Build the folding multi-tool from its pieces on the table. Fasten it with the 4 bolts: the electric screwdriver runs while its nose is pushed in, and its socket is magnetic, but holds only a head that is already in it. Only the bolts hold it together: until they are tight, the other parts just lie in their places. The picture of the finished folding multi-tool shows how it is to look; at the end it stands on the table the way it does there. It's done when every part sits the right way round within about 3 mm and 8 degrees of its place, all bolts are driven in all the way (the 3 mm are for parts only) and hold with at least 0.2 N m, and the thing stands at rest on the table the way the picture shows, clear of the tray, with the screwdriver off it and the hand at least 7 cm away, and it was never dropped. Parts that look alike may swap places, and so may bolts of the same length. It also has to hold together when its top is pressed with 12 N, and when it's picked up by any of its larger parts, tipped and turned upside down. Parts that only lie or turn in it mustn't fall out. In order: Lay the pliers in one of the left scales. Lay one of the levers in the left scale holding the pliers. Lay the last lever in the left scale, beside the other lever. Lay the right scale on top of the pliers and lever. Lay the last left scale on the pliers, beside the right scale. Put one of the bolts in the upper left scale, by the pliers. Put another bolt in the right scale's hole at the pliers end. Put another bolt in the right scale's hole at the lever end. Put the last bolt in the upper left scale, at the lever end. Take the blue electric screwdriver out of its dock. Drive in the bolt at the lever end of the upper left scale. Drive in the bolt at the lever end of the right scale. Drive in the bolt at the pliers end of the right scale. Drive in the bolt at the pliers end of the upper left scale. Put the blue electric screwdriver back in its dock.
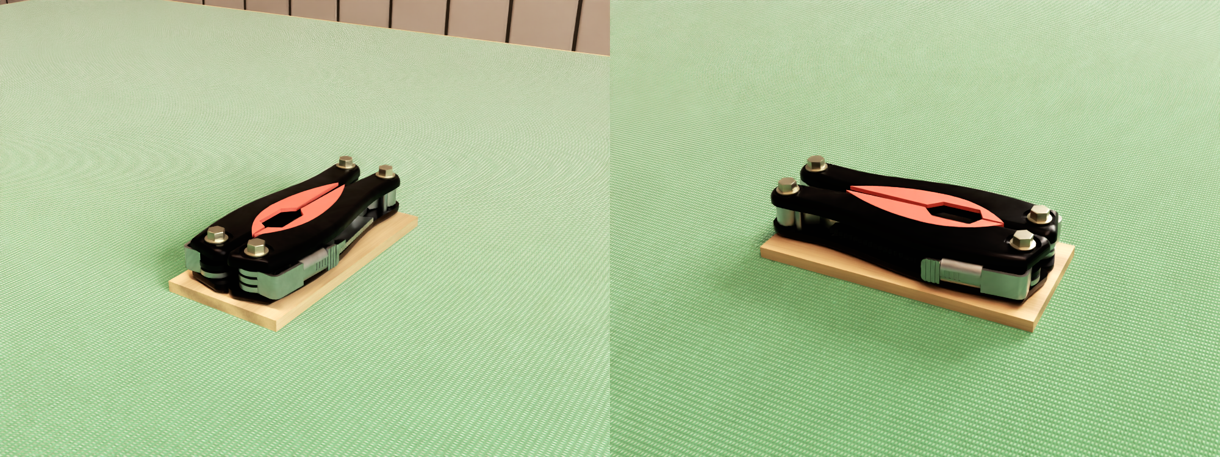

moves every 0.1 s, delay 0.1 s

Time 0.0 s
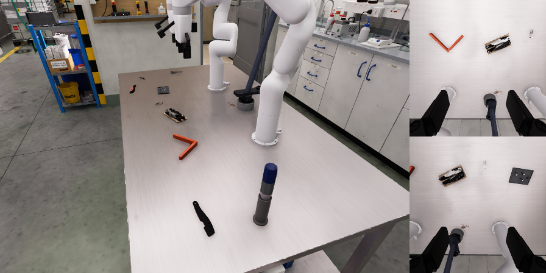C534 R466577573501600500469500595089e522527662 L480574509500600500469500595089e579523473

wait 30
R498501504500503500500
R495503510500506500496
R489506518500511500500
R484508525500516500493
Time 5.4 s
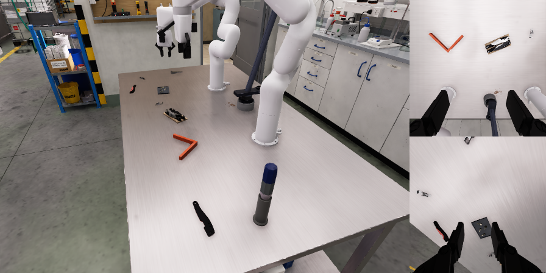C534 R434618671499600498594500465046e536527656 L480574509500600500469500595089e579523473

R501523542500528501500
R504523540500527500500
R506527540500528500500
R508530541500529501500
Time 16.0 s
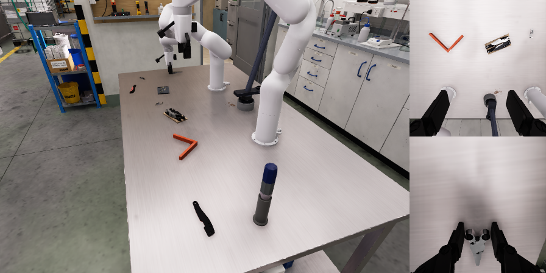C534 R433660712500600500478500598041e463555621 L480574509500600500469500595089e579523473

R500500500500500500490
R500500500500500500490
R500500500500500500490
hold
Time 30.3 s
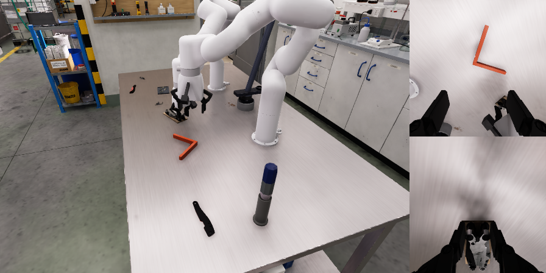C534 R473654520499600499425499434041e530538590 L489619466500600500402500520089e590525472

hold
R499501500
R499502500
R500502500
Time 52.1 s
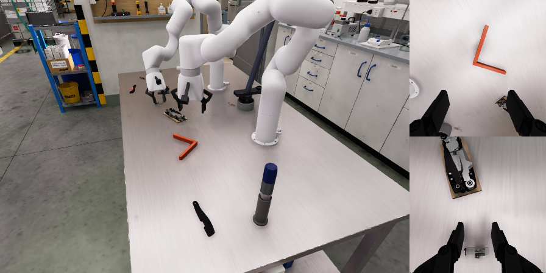C534 R436654562522584450409500459046e501533604 L489619466500600500402500520089e590525472

R500499501501497502503
R500498502501493504495
R499497503502487509500
R499496504503481513488e509496502
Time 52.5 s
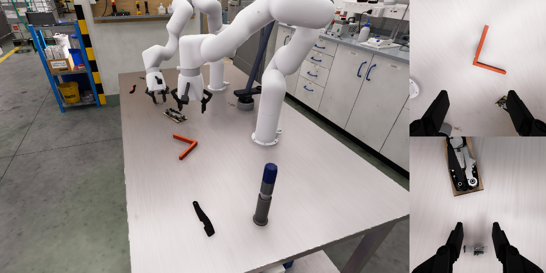C534 R436654563522585452412496452046e502533605 L489619466500600500402500520089e590525472

R499496505504475516500
R498498508505470518495
R497498508506466518500
R497499508508464517495
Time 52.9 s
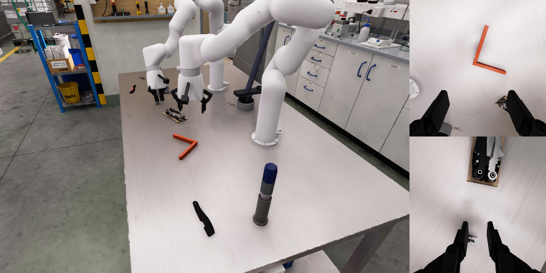C534 R435652566516593466442481421031e505531607 L489619466500600500402500520089e590525472

R496498508508463516500
R497499509509463514497
R497500508510463512500
R498502506510465510500e506500496
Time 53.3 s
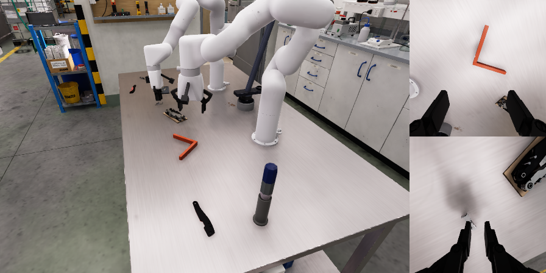C534 R434652570507599485498485401023e508529609 L489619466500600500402500520089e590525472

R499504504508472508500
R499507504506480505500
R499508503504486503500
R500508501503492501500
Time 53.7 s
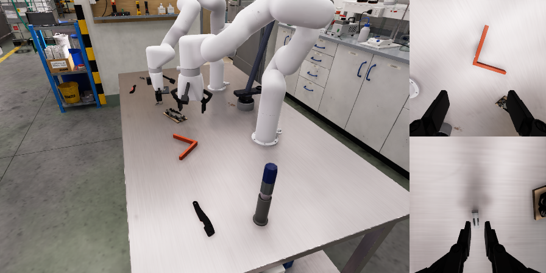C534 R433654571501600497537497407023e509530607 L489619466500600500402500520089e590525472

R499506501
R499504500
hold
hold
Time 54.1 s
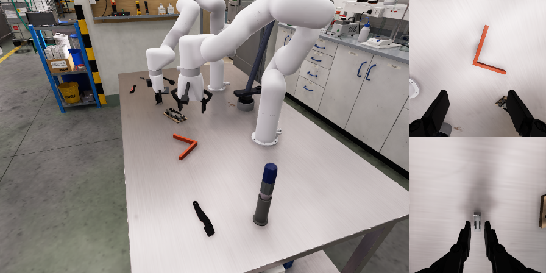C534 R433656572500600499541499409023e509531605 L489619466500600500402500520089e590525472

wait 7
R499503500
R498506500
R499507500500499500500
R499506499
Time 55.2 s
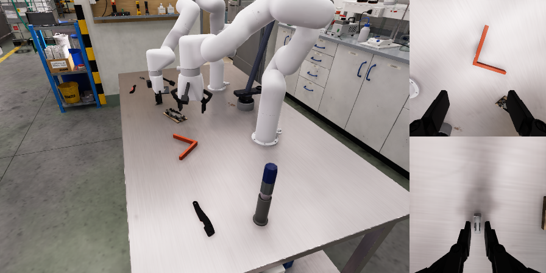C534 R433658572500600499541499409023e508532603 L489619466500600500402500520089e590525472

R500505500
R500504500
hold
hold
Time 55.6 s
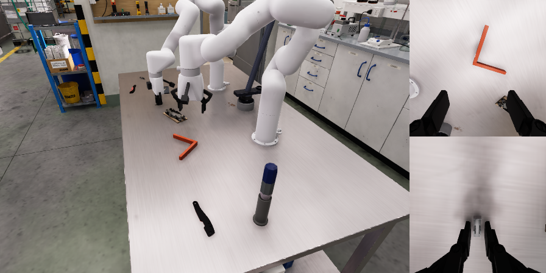C534 R432660572500600499542499409023e507533602 L489619466500600500402500520089e590525472

hold
R500500500
Re495498507
hold
R499500500500500500477
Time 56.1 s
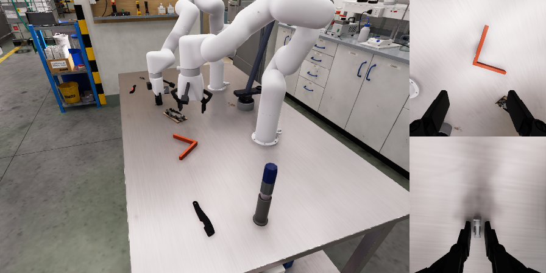C534 R432660572500600499542499409023e506532603 L489619466500600500402500520089e590525472

hold
hold
hold
hold
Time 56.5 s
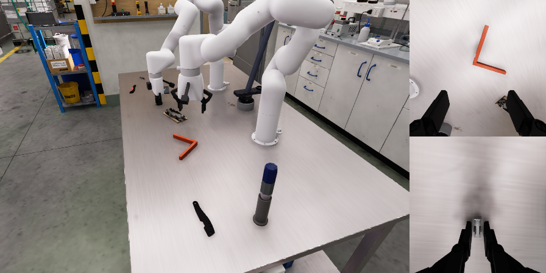C534 R432660572500600499542499409016e506532603 L489619466500600500402500520089e590525472

hold
hold
hold
hold
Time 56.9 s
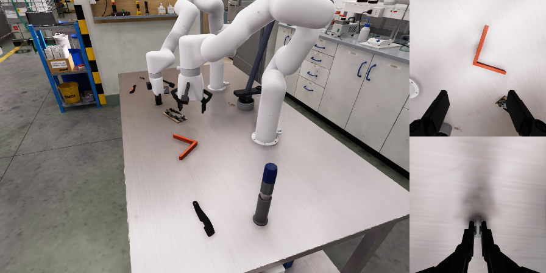C534 R432660572500600499542499409012e506532603 L489619466500600500402500520089e590525472

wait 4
R501501500
hold
hold
hold
R500501500500500500500
hold
hold
hold
Re487496517
hold
R500500501
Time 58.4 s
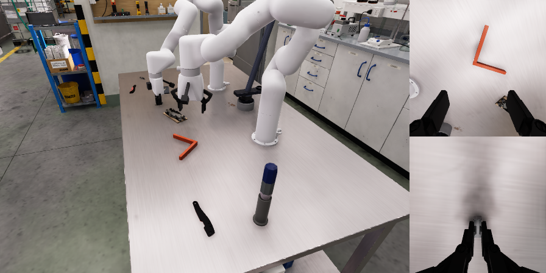C534 R432660572500600499542500409012e504531606 L489619466500600500402500520089e590525472

R501498500 L500500500
R500494500
R499487500
R499482500
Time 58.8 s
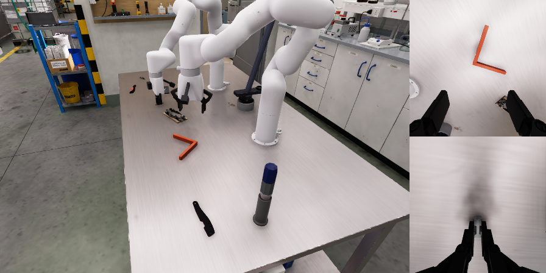C534 R432658572500600499542499409011e504530610 L489619466500600500402500520089e590525472

R499479500
R499480501
R499486501
R501494500
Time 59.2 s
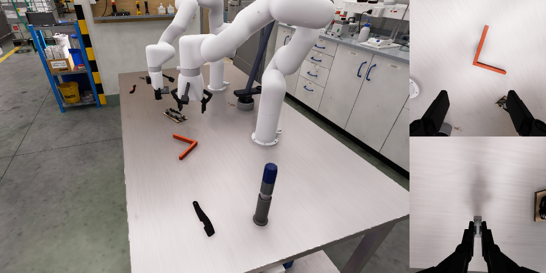C534 R432651572499600499542499409011e506528614 L489619466500600500402500520089e590525472

hold
hold
hold
hold
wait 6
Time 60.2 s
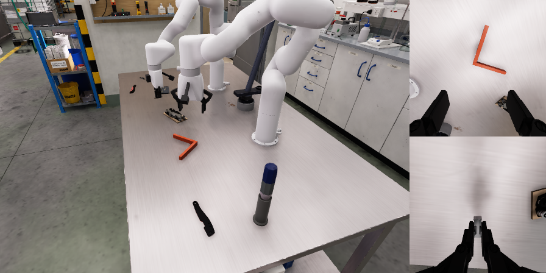C534 R432649572500600499542499409011e506527615 L489619466500600500402500520089e590525472

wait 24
R500499499500501500500
R501496497498505500500
R502492493496510499500
R504487490494519497500
R508483486492526495500
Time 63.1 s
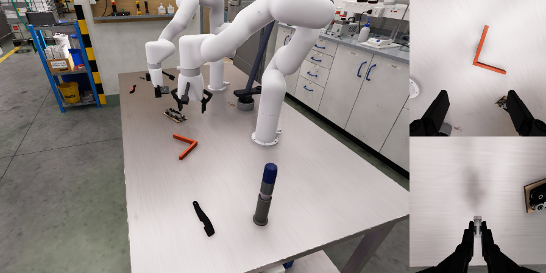C534 R433647570501600495531495405011e507527617 L489619466500600500402500520089e590525472

R510480483490531493500
R511479481489535491500
R511475479488538488500
R512474479489539486500
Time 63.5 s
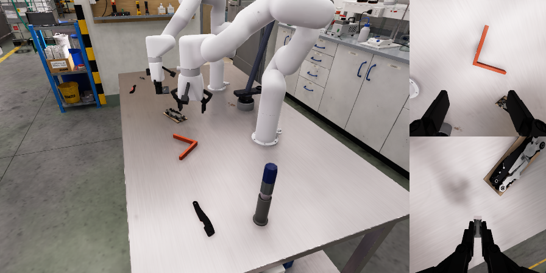C534 R437638562505597478481480404011e510525623 L489619466500600500402500520089e590525472

R511474479489539484500
R511475478490538482500
R512476477490538479500
R513478476490536478500 L499499501
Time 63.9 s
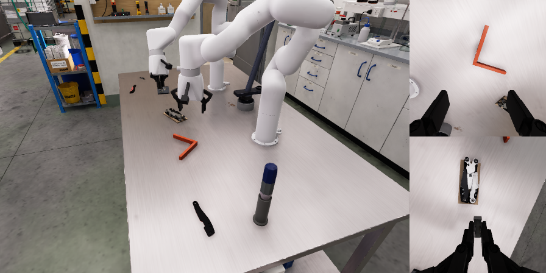C534 R442627553511590458426479436011e513523630 L489619466500600500402500520089e590525472

R511481478491534477500 L496497504501499500500
R510483480492531477500 L493493509502498501493
R510483480493530475500 L489488517504495501500
R511483479493531471500 L484483524506493501485
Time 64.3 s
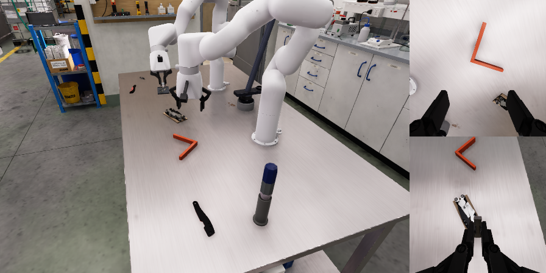C534 R447618543515579440402506483011e515523633 L487617469500600503402499518089e590525472

R510483479493530469500 L480478530508492501500
R510483479493529468500 L477474535510491501487
R510486479493527467500 L475471537510491501500
R511489479494525465500 L477473538510490500492
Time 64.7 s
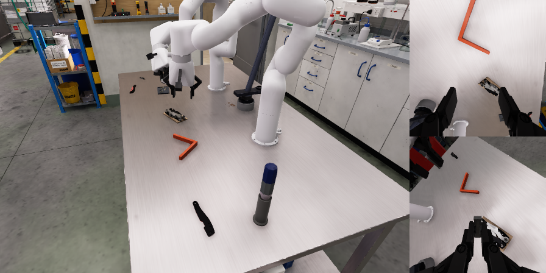C534 R452610534519564425417551523011e516523634 L478607483497599515400496504066e585524472

R510490480494521466500 L477473537510490500500
R509489482495519467500 L477475536510491500495
R507490485496516470500 L477478535510492500500
R507492487496513474500 L478482533509492500500
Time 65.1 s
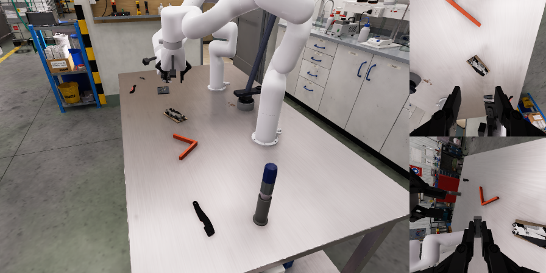C534 R456606525522547414464585538011e515523631 L468595499494596528401496490056e578523474

R505494490497509481500 L483491526507493500500
R504496493498505488500 L489501520505496500500
R502498497499502495500 L493512513503498500500
L496516511
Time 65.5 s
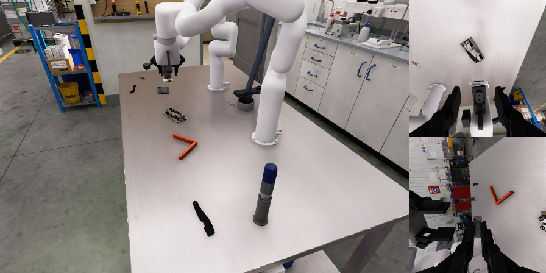C534 R458603521522538410491592537011e514523630 L461593510492593536402499481056e572523477

L499516507
L500512505
L499507502
L500505501
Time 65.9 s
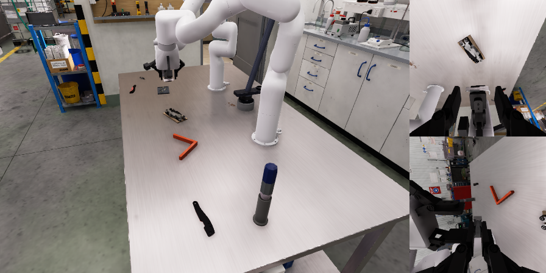C534 R458603521522538410491593537011e514523630 L460599513491593537402498481056e570523478

L500503501
hold
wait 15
L500501500
L500504501
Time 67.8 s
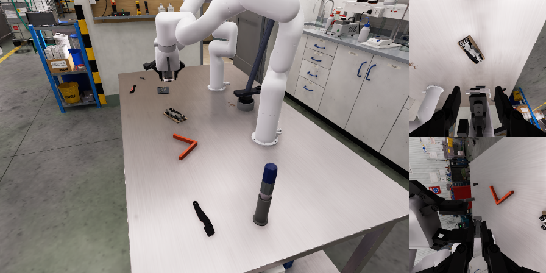C534 R458603522522538410491593537011e514523630 L460600513491593537402498481056e570523478

L499506502501500500500
L499506503
L500505503
L500505503
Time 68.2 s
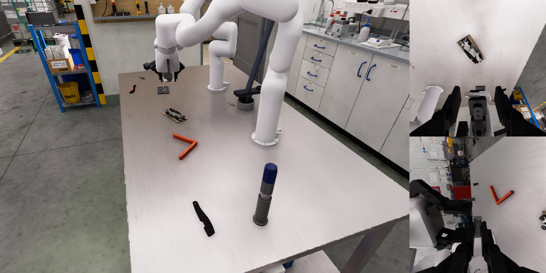C534 R458603522522538410491592537011e514523630 L460602514491592537402498481056e569523478

L499505502
L500504501
L500503501
hold
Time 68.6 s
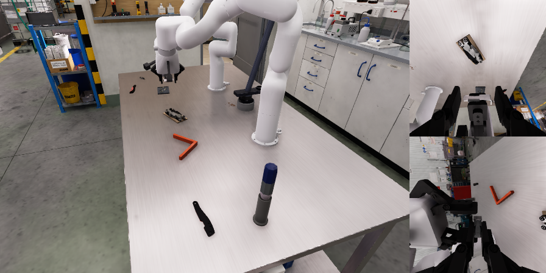C534 R458603522522538410491593537011e514523630 L459604515491592537402498481056e568523478

hold
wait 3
L500500500500500500480
hold
hold
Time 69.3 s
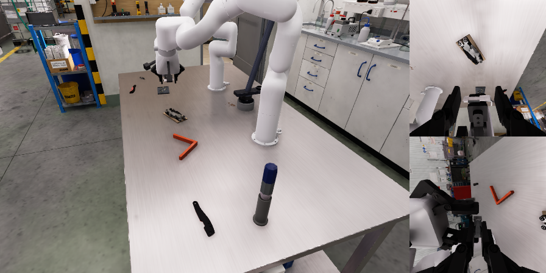C534 R458603522522538410491593537011e514523630 L459604515491592537402498481055e568523478

hold
hold
L500499499
hold
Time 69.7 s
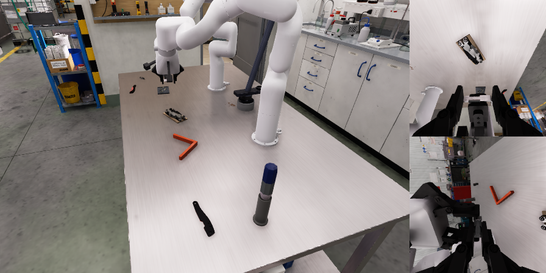C534 R458603522522538410491592537011e514523630 L459604515491592537402498481048e568523478

L499499499
L499499499
hold
hold
L499498499
hold
R500501501500500500500 L499499499
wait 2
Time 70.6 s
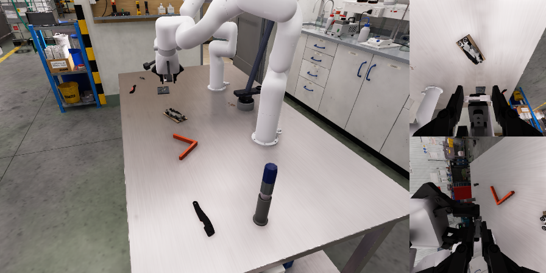C534 R458603521522538410491593537011e514523630 L459604515491592537402498481047e568523478

L500499499
hold
hold
R500501501500500500514
R500501501500500500510
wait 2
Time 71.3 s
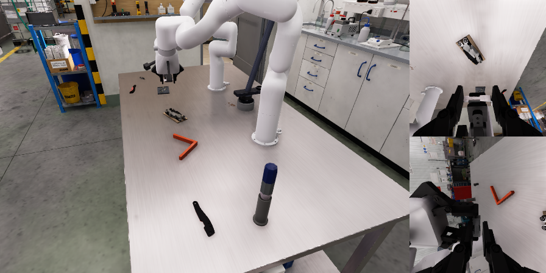C534 R458604522522538410491593537020e514523630 L459604514491592537402498481047e568523478

hold
R500499501
R500499502
R498498505
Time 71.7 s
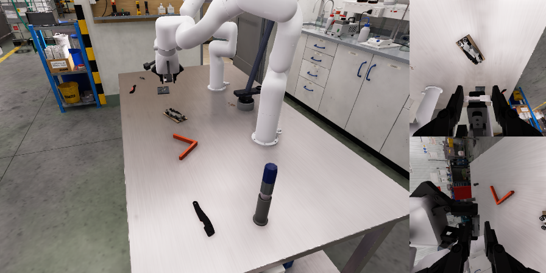C534 R458603522522538410491593536022e514523630 L459603514491592537402498481047e568523478

R497496509
R496493514
R496492519e503499518
R494492520
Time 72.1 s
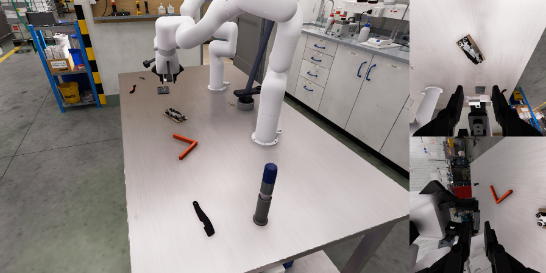C534 R457601527522538410491593537022e516523633 L459604515491592537402498481047e568523478

R495493517
R498495512
R498497509
hold
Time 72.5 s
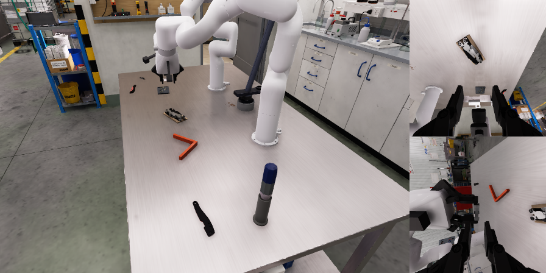C534 R455598533522537410491593536022e517523640 L459604515491592537402498481047e568523478

hold
hold
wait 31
R500500501 L500501500500501500500
R498501505501500501500 L498504502498504501500
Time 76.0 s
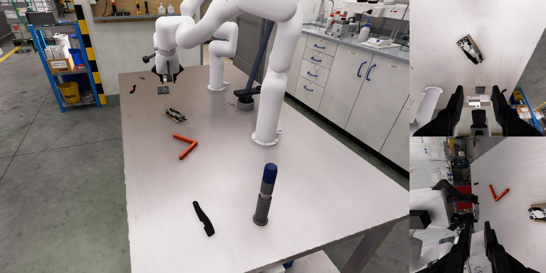C534 R455598534522537410491593536022e517523640 L459604515491592537402498481047e568523478

R494502510502499503505 L496509506496509502500
R489503520502498506500 L493516512493517504500
R485505530503497509503 L490524516490523506500
R480509538504496511500 L488531519488529506500
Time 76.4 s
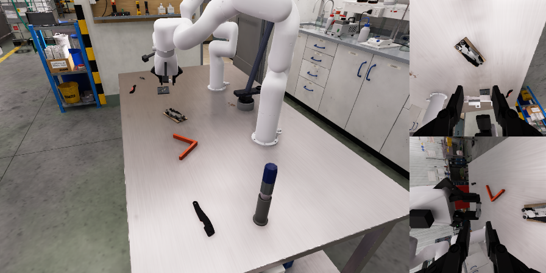C534 R453599539522541411486591538027e518523642 L457608517493594533400494496047e564523480

R478512542505494512500 L486537520487533506500
R476512547506494513500 L487541522487534505500e465512515
R479511547506493513504 L488541520488532505500
R477511548506493513500 L489541518490530503500
